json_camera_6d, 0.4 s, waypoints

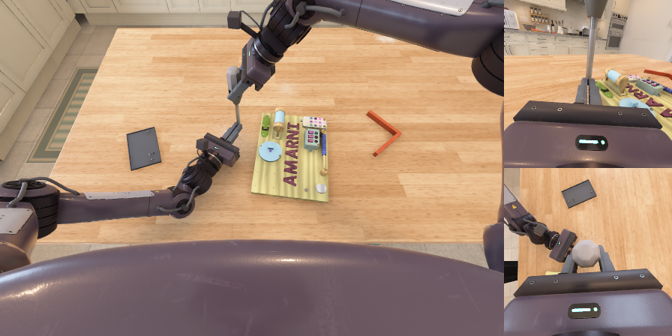R -48 -199 577, -58 38 72, 0 -89 46, 34. L -46 -126 701, 51 -76 40, 86 45 -24, 3. Base. Head 0 62. Camera 639, 0 -46 -89
{"right": {"position": [-0.048, -0.199, 0.577], "rotation": [-0.813, -0.269, -0.517, -0.003, -0.886, 0.464], "gripper": 0.034}, "left": {"position": [-0.046, -0.126, 0.701], "rotation": [0.000, -0.466, -0.885, 0.862, 0.448, -0.236], "gripper": 0.003}, "base": [0.000, 0.000, 0.000], "head": [-0.001, 1.082]}

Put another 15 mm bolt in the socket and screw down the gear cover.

{"right": {"position": [-0.048, -0.196, 0.582], "rotation": [-0.816, -0.267, -0.513, -0.002, -0.886, 0.464], "gripper": 0.000}, "left": {"position": [-0.046, -0.127, 0.699], "rotation": [-0.002, -0.458, -0.889, 0.862, 0.449, -0.233], "gripper": 0.005}, "base": [0.000, 0.000, 0.000], "head": [0.000, 1.080]}
